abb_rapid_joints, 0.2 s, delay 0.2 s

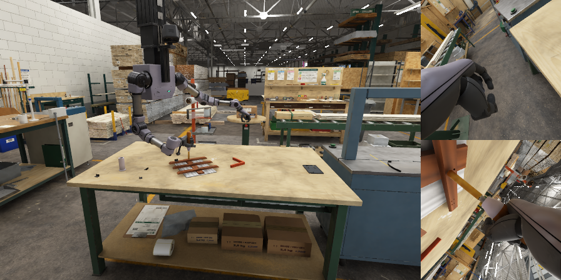R joints -10 -1 80 -97 77 -20, 384 -2 909, 73 68 -11, -69 72 -13, 0, tips 35 63 104, 21 37 68, 5 36 68, -11 32 64, -25 30 61. L joints 18 53 54 45 -49 8, 457 765 953, 0 0 -100, -83 -56 0, 1, tips 16 -35 108, 22 -59 110, 5 -43 74, -11 -40 66, -27 -38 59. Torso joints 552. Base. Camera 1321 -1394 1384, -49 83 -26, 86 51 0
T_ROB_R: MoveAbsJ [-9.6,-1.4,80.3,-97.0,77.5,-20.1], vmax, fine, tool0;
T_ROB_R: g_MoveTo 0.0;
T_ROB_R: Set_thumb [35.3,63.1,103.5];
T_ROB_R: Set_index [21.1,37.3,68.3];
T_ROB_R: Set_middle [5.0,35.8,68.3];
T_ROB_R: Set_ring [-10.6,31.6,64.2];
T_ROB_R: Set_little [-25.3,29.6,61.3];
T_ROB_L: MoveAbsJ [18.1,53.2,53.8,45.3,-48.5,7.9], vmax, fine, tool0;
T_ROB_L: g_MoveTo 1.4;
T_ROB_L: Set_thumb [15.6,-34.6,107.9];
T_ROB_L: Set_index [21.9,-58.8,109.9];
T_ROB_L: Set_middle [5.0,-43.2,74.1];
T_ROB_L: Set_ring [-11.3,-40.2,65.6];
T_ROB_L: Set_little [-27.1,-38.1,59.2];
Set_torso [552.4];
Set_base [0.0,0.0,0.0];

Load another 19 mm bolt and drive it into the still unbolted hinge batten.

T_ROB_R: MoveAbsJ [-9.6,-1.4,79.4,-96.5,77.5,-21.5], vmax, fine, tool0;
T_ROB_R: Set_thumb [34.5,65.5,102.2];
T_ROB_R: Set_index [20.1,44.3,57.8];
T_ROB_R: Set_middle [7.0,45.8,58.3];
T_ROB_R: Set_ring [-9.6,41.6,53.3];
T_ROB_R: Set_little [-25.3,38.6,46.3];
T_ROB_L: MoveAbsJ [17.9,53.3,54.0,45.4,-48.5,8.0], vmax, fine, tool0;
T_ROB_L: Set_thumb [15.7,-35.2,107.9];
T_ROB_L: Set_index [21.7,-58.5,109.4];
T_ROB_L: Set_middle [5.0,-43.2,73.5];
T_ROB_L: Set_ring [-11.5,-40.3,65.1];
T_ROB_L: Set_little [-27.5,-38.2,58.8];
